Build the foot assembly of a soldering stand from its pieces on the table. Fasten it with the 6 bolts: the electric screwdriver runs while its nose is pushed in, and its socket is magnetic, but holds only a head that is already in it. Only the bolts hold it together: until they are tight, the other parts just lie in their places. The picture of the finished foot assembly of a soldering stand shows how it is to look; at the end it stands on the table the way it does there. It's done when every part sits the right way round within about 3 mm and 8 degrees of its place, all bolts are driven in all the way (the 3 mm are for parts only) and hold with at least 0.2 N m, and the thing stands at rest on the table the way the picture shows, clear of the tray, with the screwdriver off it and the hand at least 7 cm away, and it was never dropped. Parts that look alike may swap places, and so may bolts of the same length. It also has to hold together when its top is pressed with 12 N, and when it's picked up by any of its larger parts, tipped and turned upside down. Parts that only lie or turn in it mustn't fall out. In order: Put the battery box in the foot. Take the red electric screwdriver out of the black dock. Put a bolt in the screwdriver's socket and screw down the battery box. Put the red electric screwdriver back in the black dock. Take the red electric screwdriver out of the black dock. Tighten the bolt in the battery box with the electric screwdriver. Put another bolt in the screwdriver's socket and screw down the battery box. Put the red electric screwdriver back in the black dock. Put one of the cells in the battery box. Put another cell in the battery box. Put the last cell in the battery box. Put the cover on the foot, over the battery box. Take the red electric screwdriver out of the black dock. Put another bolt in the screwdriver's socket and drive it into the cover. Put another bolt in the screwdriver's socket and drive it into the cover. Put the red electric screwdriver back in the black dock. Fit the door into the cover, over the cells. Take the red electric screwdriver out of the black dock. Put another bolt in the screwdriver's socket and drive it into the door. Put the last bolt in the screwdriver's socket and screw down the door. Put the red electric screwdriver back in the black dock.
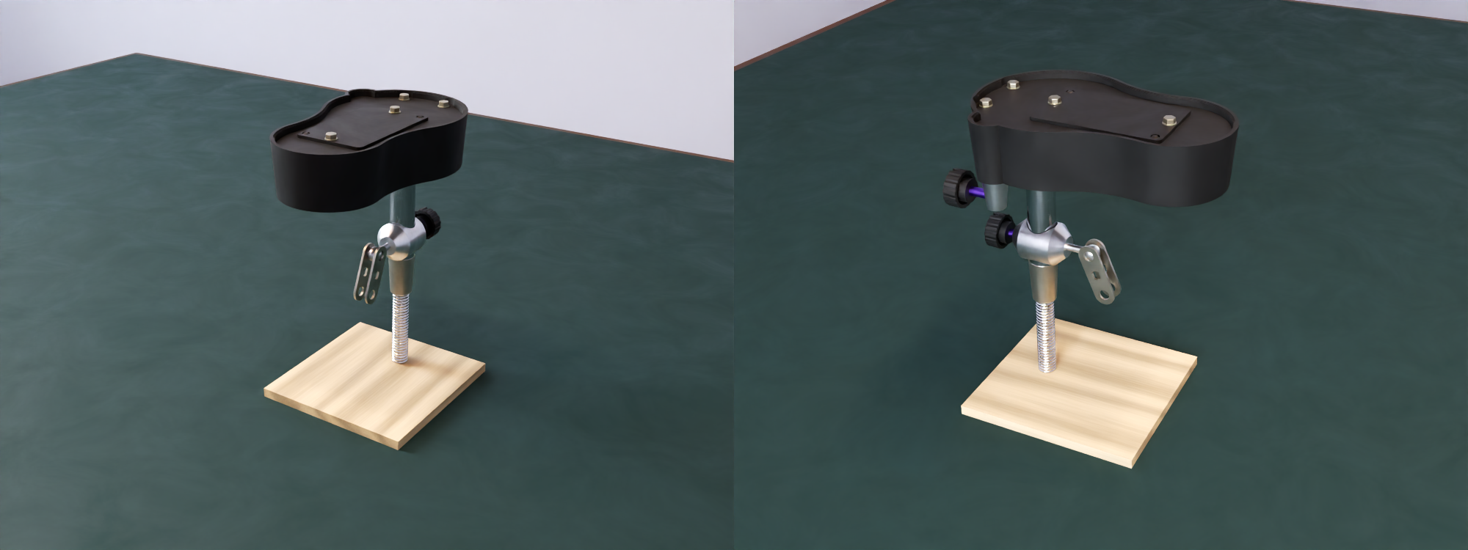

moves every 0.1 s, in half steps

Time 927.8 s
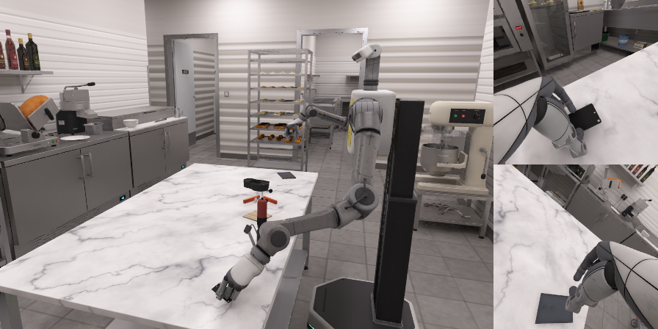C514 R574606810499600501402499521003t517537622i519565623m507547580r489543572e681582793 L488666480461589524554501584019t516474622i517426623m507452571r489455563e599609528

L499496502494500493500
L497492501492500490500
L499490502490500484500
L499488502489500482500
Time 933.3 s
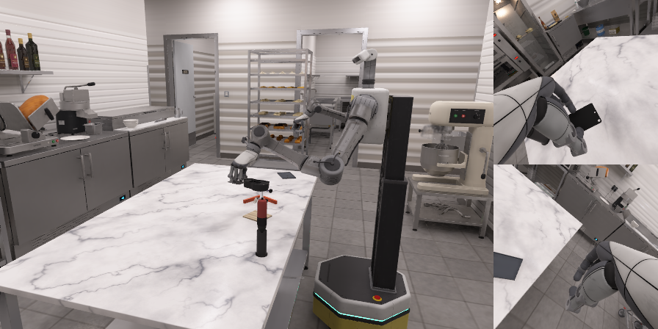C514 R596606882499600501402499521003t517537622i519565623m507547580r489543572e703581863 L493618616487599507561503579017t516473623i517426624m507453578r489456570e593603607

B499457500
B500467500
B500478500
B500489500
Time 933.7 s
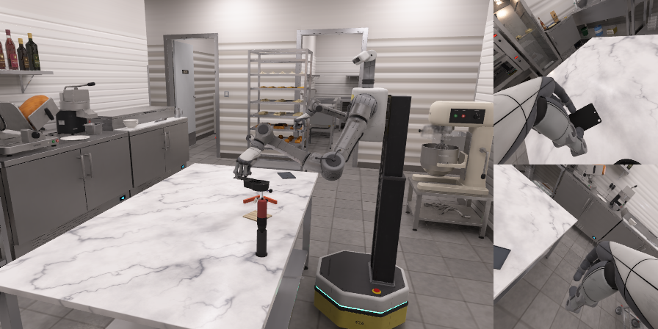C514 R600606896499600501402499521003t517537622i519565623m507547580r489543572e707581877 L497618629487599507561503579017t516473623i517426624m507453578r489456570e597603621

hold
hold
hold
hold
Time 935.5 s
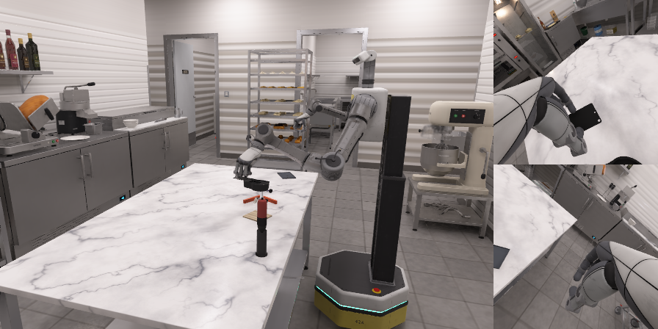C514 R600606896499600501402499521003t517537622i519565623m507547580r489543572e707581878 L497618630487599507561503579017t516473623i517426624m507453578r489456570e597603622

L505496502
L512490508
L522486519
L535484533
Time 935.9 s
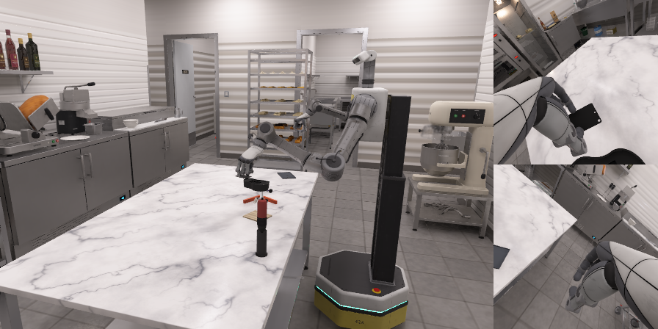C514 R600606896499600501402499521003t517537622i519565623m507547580r489543572e707581878 L500616633487599507561503579017t516473623i517426624m507453578r489456570e598603622

L547490543
L553500548
L551510547
L543520541
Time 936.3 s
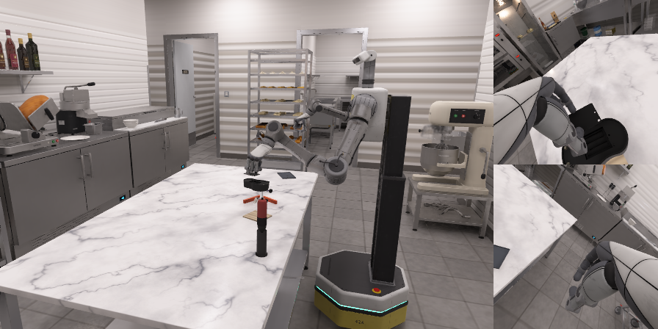C514 R600606896499600501402499521003t517537622i519565623m507547580r489543572e707581878 L510617642486599507561503579017t516473623i517426624m507453578r489456570e602608624

L530522531e515516507
L520518520
L511510509
hold
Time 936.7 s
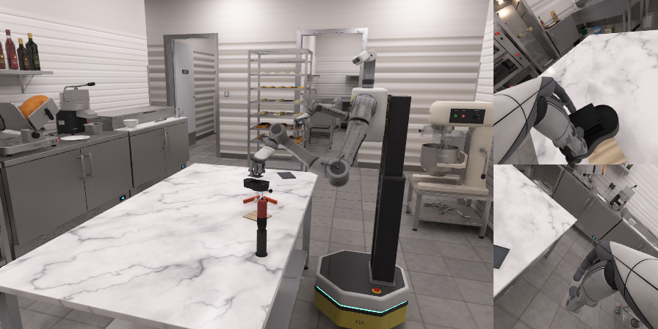C514 R600606896499600501402499521003t517537622i519565623m507547580r489543572e707582878 L513620646487599507561503579017t516473623i517426624m507453578r489456570e605611625

hold
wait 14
L501502498
L500506500
L500510500502502501500
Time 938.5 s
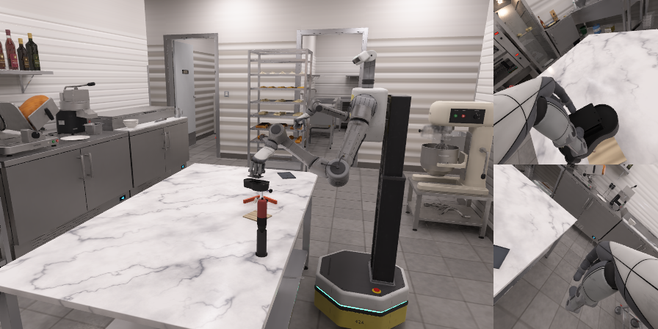C514 R600606896499600501402499521003t517537622i519565623m507547580r489543572e707582878 L513621646487599507561503579017t516473623i517426624m507453578r489456570e605611626

L499516502503502503500
L499520502
L500520500501502503500
L502518501
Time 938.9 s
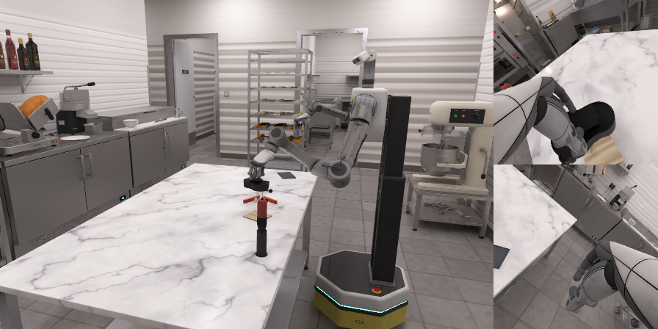C514 R600606896499600501402499521003t517537622i519565623m507547580r489543572e707582878 L512625647486599508562503578017t516473623i517426624m507453578r489456570e607613626

L502512501
L501506498
hold
hold
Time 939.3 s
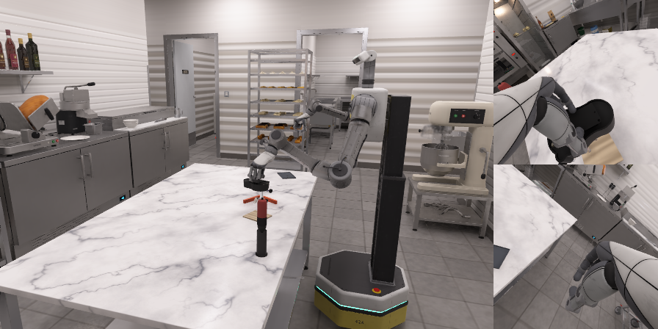C514 R600606896499600501402499521003t517537622i519565623m507547580r489543572e707582878 L512627647485599508563503578017t516473623i517426624m507453578r489456570e608613626

L503498499
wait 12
L501500498
L501502498502500501500
hold
L503502499
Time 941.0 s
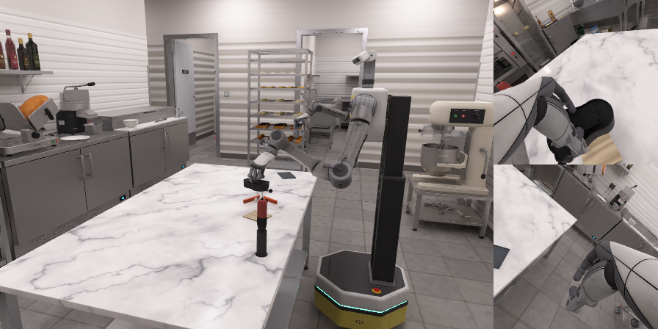C514 R600606896499600501402499521003t517537622i519565623m507547580r489543572e707582878 L512627647485598509563502578017t516473623i517426624m507453578r489456570e608614626

L503502499
L503502499
L501502498
L500502500
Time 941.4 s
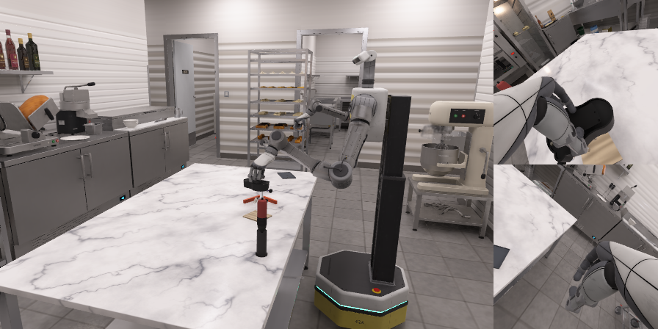C514 R600606896499600501402499521003t517537622i519565623m507547580r489543572e707582878 L513628647485598509563502578017t516473623i517426624m507453578r489456570e609614626

hold
hold
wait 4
Lt500501499i500499500m500500501r500500501
Lt500503499i500497500
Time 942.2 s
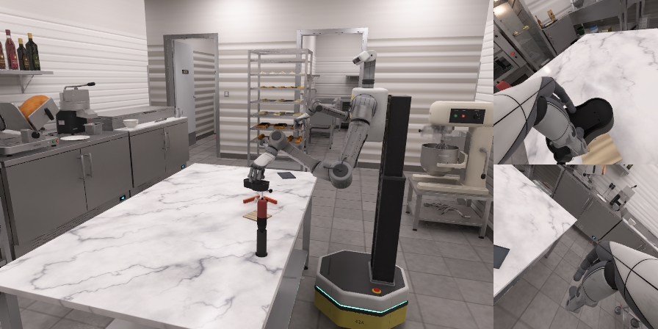C514 R600606896499600501402499521003t517537622i519565623m507547580r489543572e707582878 L512628647485598509563502578018t516473622i517425623m507453579r489456570e609614627

Lt499504500i499496500m500500502
hold
Li499496501
Lt499503500i499496501
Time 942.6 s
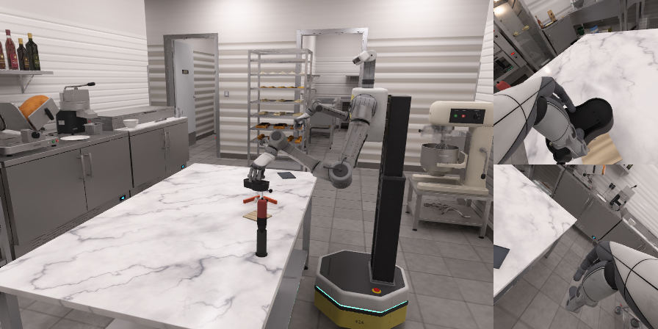C514 R600606896499600501402499521003t517537622i519565623m507547580r489543572e707582878 L512628647485598509563502578020t516475622i517424623m507453580r489456571e609614627

Li499496501
Lt499504500i499495501
hold
L503500499t499504501
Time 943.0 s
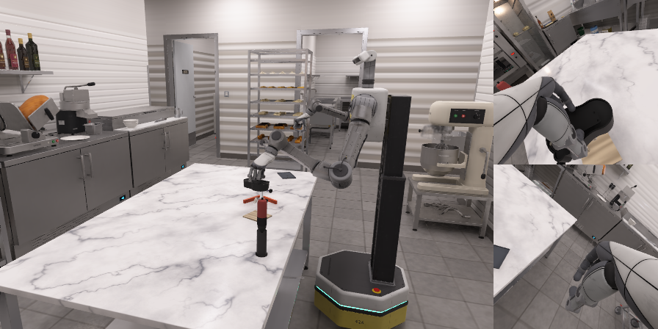C514 R600606896499600501402499521003t517537622i519565623m507547580r489543572e707582878 L512628647485598509563503578023t515477622i517422623m507453581r489456571e609614627

L503498497
L504492495
L511484490
L522476481t501495499i501505499m500500499
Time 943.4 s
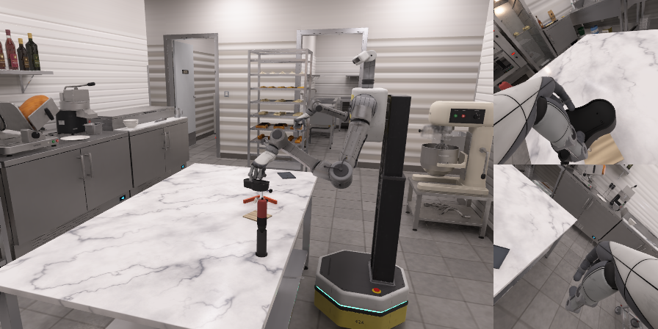C514 R600606896499600501402499521003t517537622i519565623m507547580r489543572e707582878 L514626646485598509563502578027t515479623i516419624m507453581r489456571e609614626

L534472474t501489498i502511497m500500496r500500497
L537470471t501484496i502515495e522490475
L531474475t499503501i499497501m500500501r500501501
L524482480
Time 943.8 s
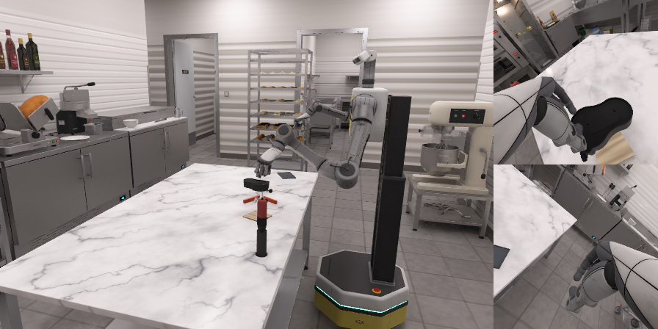C514 R600606896499600501402499521003t517537622i519565623m507547580r489543572e707582878 L521620641485598509563502578015t516471621i518427622m507453579r489457570e614612621

L513490491t498509502r500500503
hold
hold
L501500498
hold
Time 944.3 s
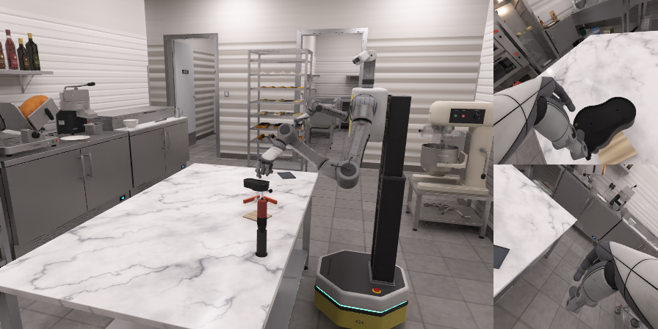C514 R600606896499600501402499521003t517537622i519565623m507547580r489543572e707582878 L521619640485598509563502578023t515477623i517422624m507453580r489456572e615612620

hold
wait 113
B500501500
B500509500
B500521500
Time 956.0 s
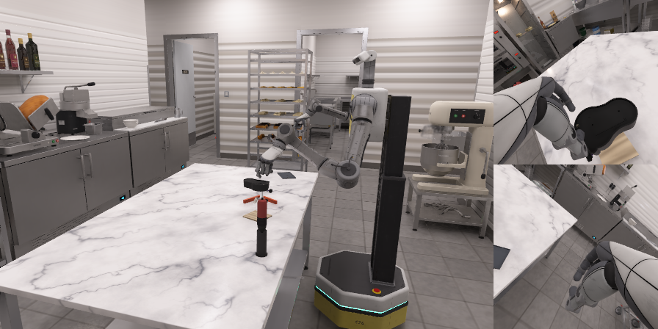C514 R600607895499600500402499521003t517537622i519565623m507547580r489543572e707582877 L521619639485598509563503578023t515477623i517422624m507453580r489456572e614612619

B500535500
B500546500
B501556499
B501562499
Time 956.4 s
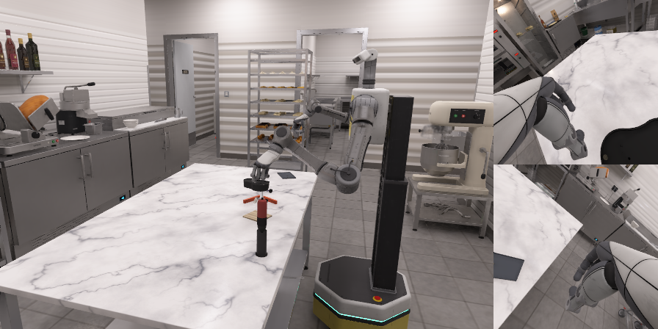C514 R594606874499600501402499521003t517537622i519565623m507547580r489543572e702581859 L515620618485598509563502578023t515477623i517422624m507453580r489456572e609612602

B500565500
B500564500
B500561499
B500555499
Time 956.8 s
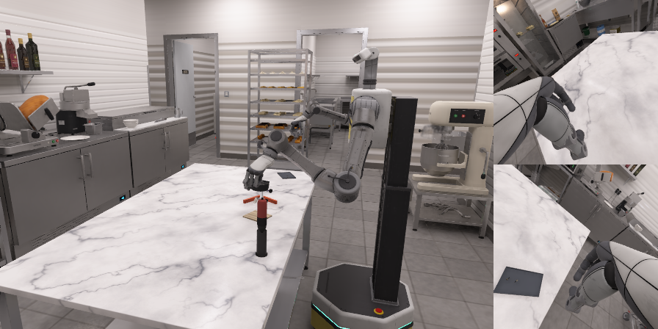C514 R587606849499600501402499521003t517537622i519565623m507547580r489543572e695582833 L507620593485598509563502578023t515477623i517422624m507453580r489456572e601612576

B500546500
B501534500
B500521500
hold
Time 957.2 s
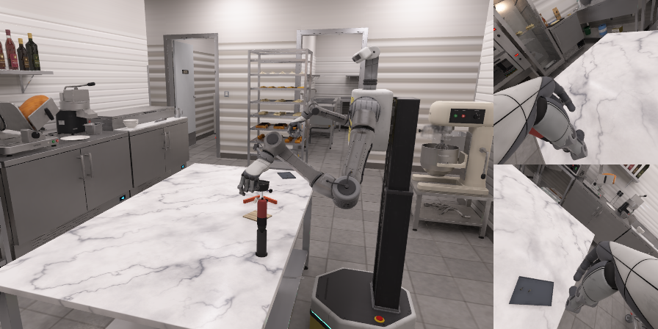C514 R583606836499600501402499521003t517537622i519565623m507547580r489543572e690582819 L503620581485598510563502578023t515477623i517422624m507453580r489456572e597612562

hold
hold
hold
hold
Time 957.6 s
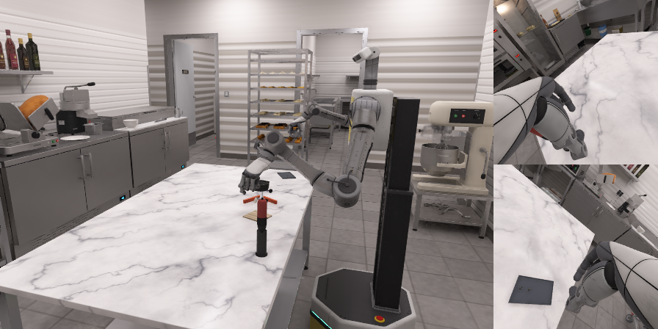C514 R584606838499600501402499521003t517537622i519565623m507547580r489543572e690582819 L504619582485598509563502578023t515477623i517422624m507453580r489456572e597612561

hold
hold
hold
hold
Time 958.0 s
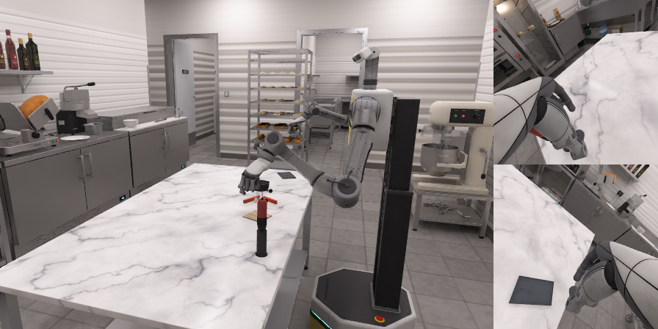C514 R583606837499600501402499521003t517537622i519565623m507547580r489543572e690582819 L504619582485598509563502578023t515477623i517422624m507453580r489456572e597612561

hold
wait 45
Li500499501m500500501
Lt499505505i500492507m499499509r500501504
Lt496516511i502480512m498488535r499501522
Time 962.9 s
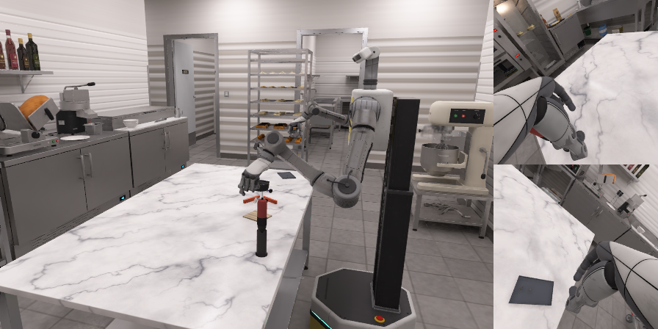C514 R583606837499600501402499521003t517537622i519565623m507547580r489543572e690582819 L504619582485598509563502578030t514480626i517415629m506453587r489458575e597612561

Lt495527510i505474509m499465549r498475551
Lt495526504i507478503m500441540r498446554
Li506488500m501449519r500434532
Lt499507499i503495499m501471503r501460507
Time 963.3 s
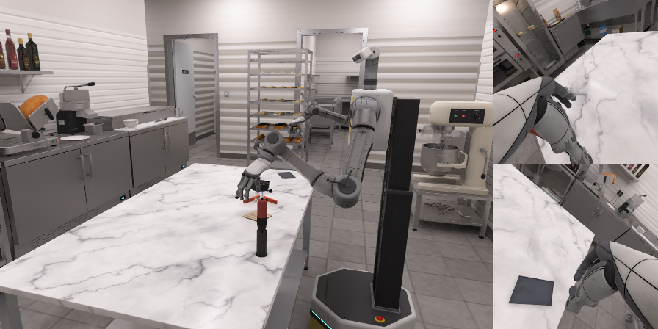C514 R583606837499600501402499521003t517537622i519565623m507547580r489543572e690582819 L504619582485598509563502578101t509508633i524388635m506394636r488399634e597612561

Lt500503500m501489500r501480498
Lr501492498
hold
Lt500499500i501498499m500501499r500500499
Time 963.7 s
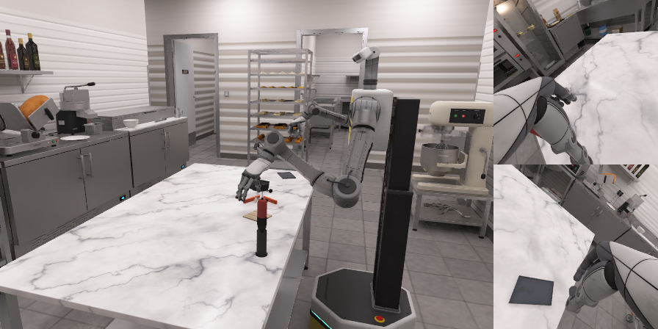C514 R583606837499600501402499521003t517537622i519565623m507547580r489543572e690582819 L504619582485598509563502578104t509510633i524391636m507387636r489387631e597612561

L498494495m500502500r500501500
L492488490t500497501m500501500r500502500
L481480478499502497500t501495501i500499499m500503500r500505500
L471470467497504497500t501494501i500500499m500506500r500506500
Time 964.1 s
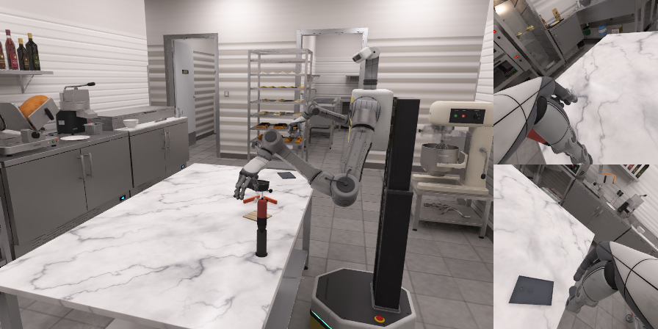C514 R584606837499600501402499521003t517537622i519565623m507547580r489543572e690582819 L501617579487599509564502577096t509505634i525395637m507391635r489392631e595610561

L464458453495504496500t501492500i500503499m500509500r500506500
L465454442495504496500t501497499i500503498m500505500r500507500
L473452433495506496500t501496499m500505500r500506500
L485456427495506496500t501496500i500504499m500505500r500506500e491456465
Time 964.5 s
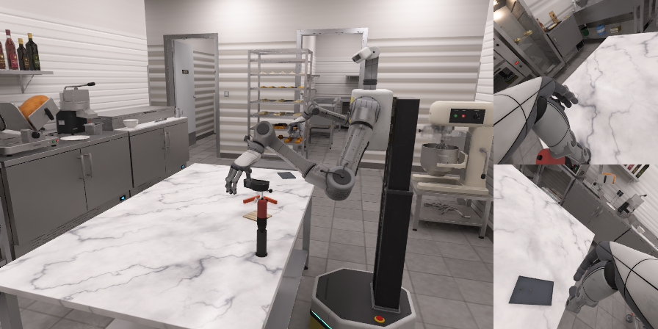C514 R583606837499600501402499521003t517537622i519565623m507547580r489543572e690582819 L494608566491599506567502574084t511499633i524400635m507399635r489400631e589602556

L502464426495506496500t501494500i500504500m500505500r500506500
L520472430495504496500t501494500i500505500m500505500
L542482440495504498500t500497500i500501500m500501500
L558490454495504498500t501484500i500509500m500505500
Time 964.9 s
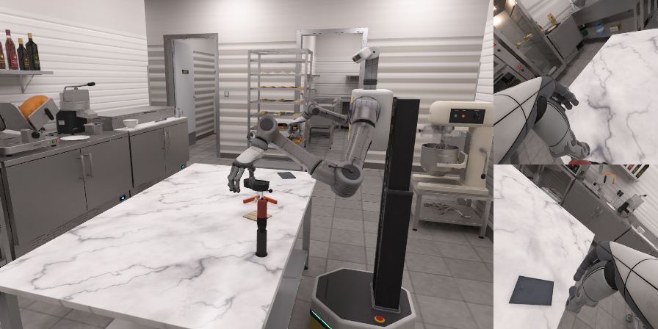C514 R583606837499600501402499521003t517537622i519565623m507547580r489543572e690582819 L500603553494600503570502572073t512493634i524404636m507403635r489405631e593596549

L569500474494506495500t502471497i500516499m500509499
L569508492494506493500t500502500i501500500m500502500e555504481
L560514507
L549514513497502497500
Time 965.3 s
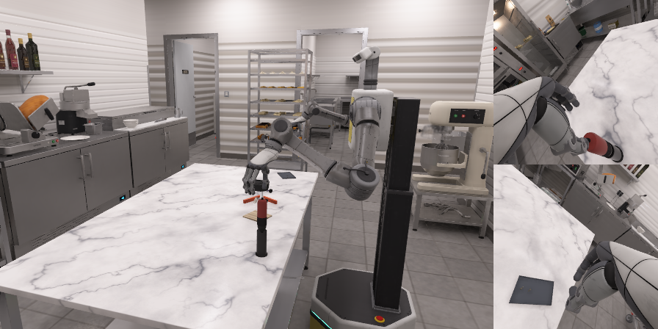C514 R584606837499600501402499521003t517537622i519565623m507547580r489543572e690582819 L513605552497600500572502569066t512489634i525407636m507407635r489405631e605597545

L535512514i500498500
L524508511499502497500
L513504506
L505500502501500498500
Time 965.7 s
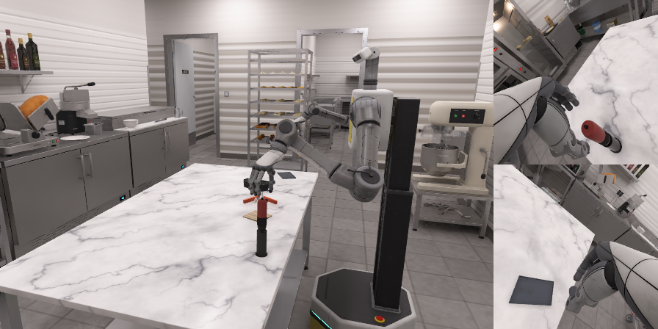C514 R583606837499600501402499521003t517537622i519565623m507547580r489543572e690582819 L517606553498600499573502569069t512492634i525406636m507406635r489405631e609599545

hold
hold
L501500498
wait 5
L503498499
hold
hold
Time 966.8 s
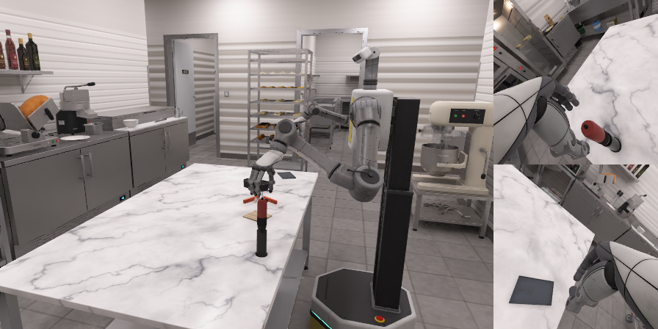C514 R583606837499600501402499521003t517537622i519565623m507547580r489543572e690582819 L517606553498600499573502569069t512492634i525406636m507406635r489405631e609599545

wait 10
L503504499
L503516499
L501534498
L501554498501500498500
